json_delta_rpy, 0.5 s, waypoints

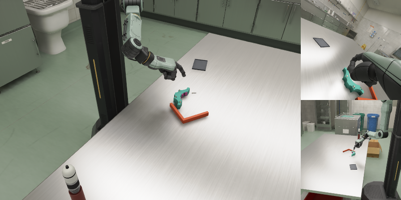R 352 -178 851, 16 15 -98, 86 46 21, 0, tips 42 93 113, 37 131 145, 7 48 78, -13 45 71. Base. Camera 694 -1130 1542, -33 71 -63, 91 41 -1

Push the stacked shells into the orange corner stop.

{"arm": {"position": {"x": 0.0, "y": -36.1, "z": -14.3}, "rotation": {"roll": -24.3, "pitch": -5.2, "yaw": 22.9}, "thumb": {"thumb_x": -0.1, "thumb_y": -0.4, "thumb_z": 0.1}, "index": {"index_x": 0.1, "index_y": 0.1, "index_z": -0.1}, "middle": {"middle_x": -0.4, "middle_y": -0.3, "middle_z": -0.3}, "ring": {"ring_x": 0.0, "ring_y": 0.0, "ring_z": -0.1}}}
